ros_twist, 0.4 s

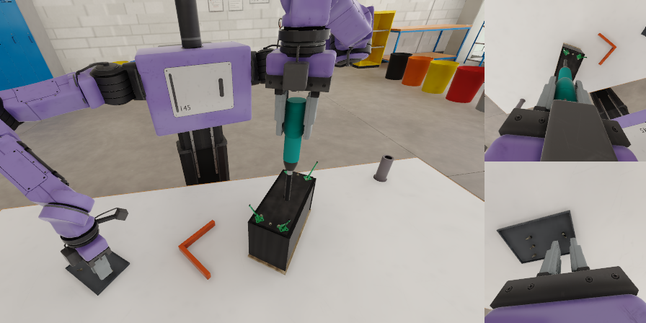R 402 -361 800, 4 -5 -100, 78 62 0, 21. L 517 95 1161, 1 0 -100, -65 -76 0, 37. Base. Camera 824 -102 1334, -79 25 -56, 33 94 -4

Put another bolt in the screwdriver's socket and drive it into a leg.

right_twist: {linear: {x: 0.001, y: 0.000, z: -0.020}, angular: {x: 0.00, y: 0.00, z: -0.06}}
right_gripper: {position: 0.016}
left_twist: {linear: {x: 0.000, y: 0.000, z: 0.000}, angular: {x: 0.00, y: 0.00, z: 0.00}}
left_gripper: {position: 0.000}
cmd_vel: {linear: {x: 0.000, y: 0.000}, angular: {z: 0.000}}
